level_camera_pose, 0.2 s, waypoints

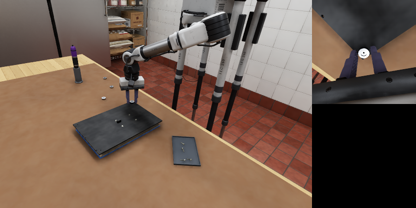R -94 486 810, 0 100 -1, -95 -1 -31, 30. Base. Camera 529, 3 52 85, 100 -6 0
R477622452500600499405499469030 B500500500

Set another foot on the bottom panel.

R476619453500600499405499469034
